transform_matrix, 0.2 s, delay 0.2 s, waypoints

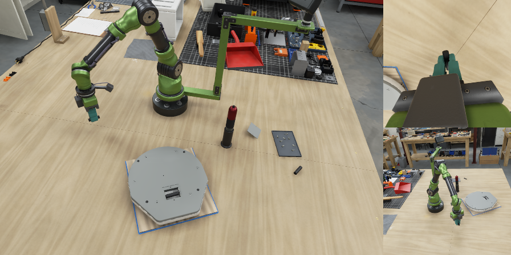R 254 -262 95, 0 0 -100, -76 -65 0, 11. Camera 1027 251 896, -71 -10 -70, -18 98 5
matrix: 0.651 -0.759 -0.003 0.254 -0.759 -0.651 0.005 -0.262 -0.006 -0.001 -1.000 0.095; gripper: 0.011

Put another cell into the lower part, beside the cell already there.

matrix: 0.867 -0.498 -0.004 0.301 -0.498 -0.867 0.002 -0.239 -0.005 0.000 -1.000 0.098; gripper: 0.000
